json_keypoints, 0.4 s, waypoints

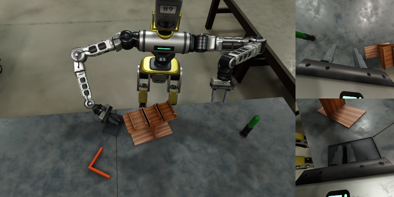R 392 -267 778, 22 79 -57, 96 -27 0, 13. L 408 291 1063, 42 0 -91, 0 -100 0, 50. Base. Camera 1067 -77 1880, -62 0 -78, -4 100 3
{"right": {"points": [365.8, -362.3, 846.2, 376.4, -262.8, 778.1, 408.2, -271.7, 778.0]}, "left": {"points": [356.8, 290.7, 1172.1, 407.5, 255.7, 1063.4, 407.6, 325.6, 1063.4]}, "base": [0.0, 0.0, 0.000]}

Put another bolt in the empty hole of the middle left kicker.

{"right": {"points": [366.3, -362.0, 845.0, 383.0, -264.6, 776.1, 402.3, -270.0, 776.1]}, "left": {"points": [356.7, 290.4, 1171.7, 407.4, 255.6, 1062.9, 407.4, 325.4, 1062.9]}, "base": [-0.1, -0.1, 0.000]}
